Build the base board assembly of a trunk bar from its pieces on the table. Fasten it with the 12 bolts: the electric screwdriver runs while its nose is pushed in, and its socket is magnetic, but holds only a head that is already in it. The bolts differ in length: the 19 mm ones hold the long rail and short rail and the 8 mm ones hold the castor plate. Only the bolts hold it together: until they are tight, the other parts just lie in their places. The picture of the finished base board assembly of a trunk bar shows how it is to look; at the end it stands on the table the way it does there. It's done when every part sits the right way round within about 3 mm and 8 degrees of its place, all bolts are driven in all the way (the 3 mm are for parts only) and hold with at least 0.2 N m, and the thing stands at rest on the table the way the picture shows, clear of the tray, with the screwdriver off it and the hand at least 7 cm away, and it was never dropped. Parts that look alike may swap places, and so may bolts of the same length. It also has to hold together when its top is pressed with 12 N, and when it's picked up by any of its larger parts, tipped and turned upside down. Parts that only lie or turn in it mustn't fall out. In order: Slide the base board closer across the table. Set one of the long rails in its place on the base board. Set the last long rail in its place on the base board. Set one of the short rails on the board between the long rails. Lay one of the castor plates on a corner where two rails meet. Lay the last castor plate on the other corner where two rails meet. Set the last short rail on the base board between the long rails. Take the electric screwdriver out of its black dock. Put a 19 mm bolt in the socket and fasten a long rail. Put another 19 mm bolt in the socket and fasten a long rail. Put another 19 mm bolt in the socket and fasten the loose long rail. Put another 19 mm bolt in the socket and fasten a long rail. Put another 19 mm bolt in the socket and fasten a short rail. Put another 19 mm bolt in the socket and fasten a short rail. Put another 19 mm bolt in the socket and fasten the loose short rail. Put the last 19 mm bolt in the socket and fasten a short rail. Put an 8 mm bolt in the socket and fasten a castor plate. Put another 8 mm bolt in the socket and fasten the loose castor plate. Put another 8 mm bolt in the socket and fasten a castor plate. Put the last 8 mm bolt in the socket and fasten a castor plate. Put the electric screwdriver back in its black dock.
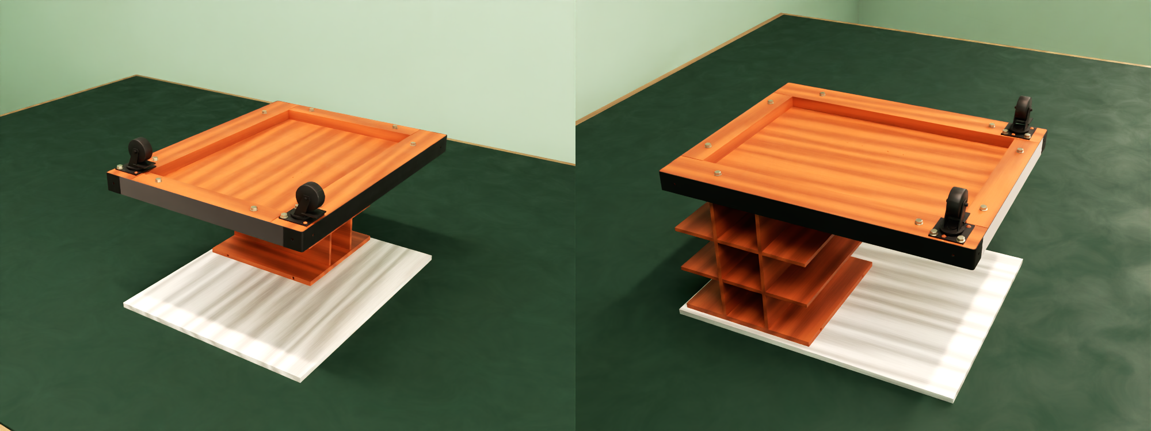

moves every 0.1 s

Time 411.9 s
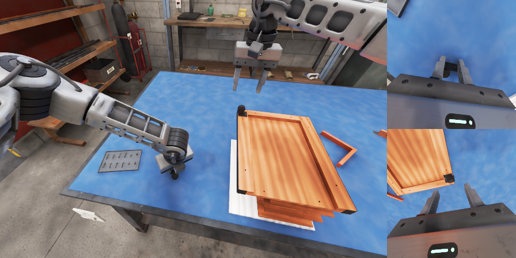C546 R543565359499600500402499519060e586519301 L483629328487596523587500549029e432533308 E500545

R493496495498489506500 L501485501
R489494491497483510500 L502473501499497497500
R487493489496480512500 L504462499497493492500
R486491489497478513500 L506457499494488487500e475478492
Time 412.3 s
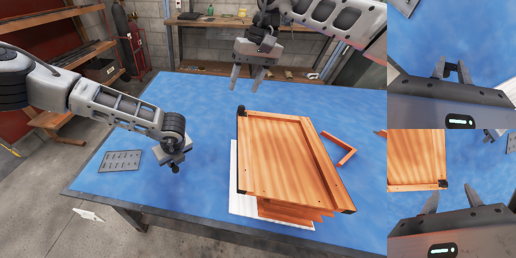C546 R538562355486599494401485494060e587520300 L484615328493598520583494555029e428527307 E500545

R486490488498478513500 L508458500492483483500
R487490488499479514500 L510463500489481482500
R487491488499479515500 L511468500488480482500
R487491489500479515500 L511471500487480482500
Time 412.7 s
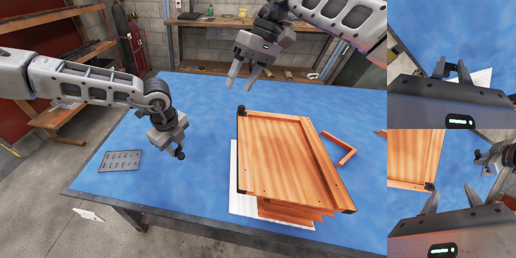C546 R532558350468594485414465464060e589523300 L488600328515599505561486578029e417522303 E500545

R486490489501479515500 L511471501485480483500
R486490488503480516500 L510471502484481484500
R487491487503481517500 L510470501483481485500
R487491488504481517500 L511470500481482486500
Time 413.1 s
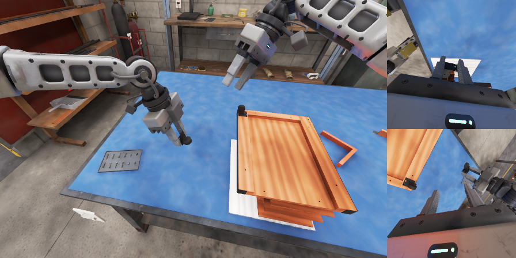C546 R526554345453585478438450439060e591527299 L493587328538592490534496594029e410524300 E500545

R486491489505482517500 L511470501480482487500
R487491489506483517500 L510470502479483488500
R488491489506483518500 L510469501478484488500
R487491488507483518500 L510469500477485489500
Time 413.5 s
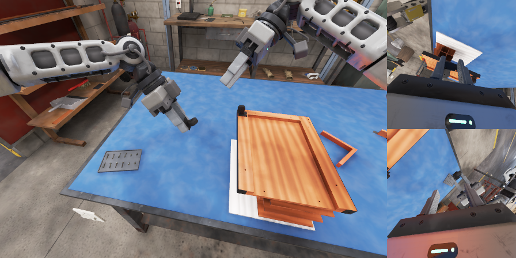C546 R521550340439574471470445422060e592532299 L497574329558577475511523597029e408526299 E500545

R486491488508484518500 L509470501476486490500
R484494488507487517500 L508474501479488492500
R482501488505490514500e501512498 L506481500484492494500
R484505490504494509500 L503489500490496497500
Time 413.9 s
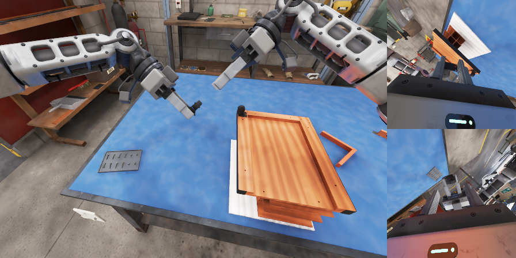C546 R514549335429562466497449414060e592538298 L500565329570562465501549587029e409529299 E500545

R489506493502497504500 L501496500496498499500
R494505496 L500500500
hold
hold
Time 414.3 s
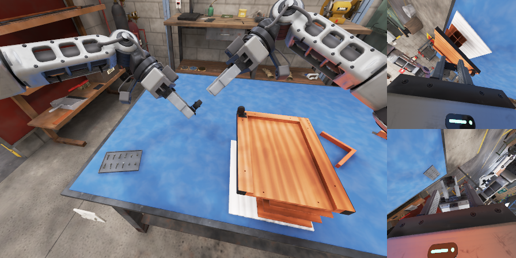C546 R511551333429561465499450413060e592540298 L500565329570562464500550587029e409529299 E500545

hold
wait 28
R497502499500500500483
R492507497501500499500
R488510496501500499478
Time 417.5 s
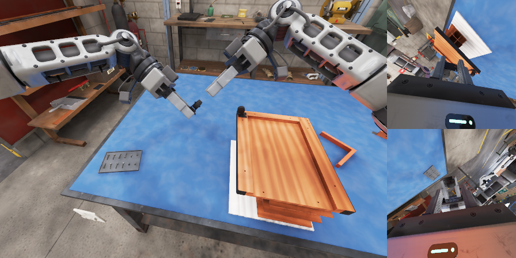C546 R510552333429562466499451413043e592541298 L500565329570562464500550587029e409529299 E500545

R488510496500500499500
R490509496
R491509496
R491508496
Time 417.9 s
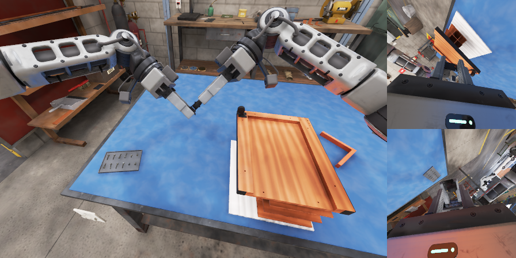C546 R505556331430562466498451413037e590542299 L500565329570562464500550587029e409529299 E500545

R492506496
R494504497
hold
hold
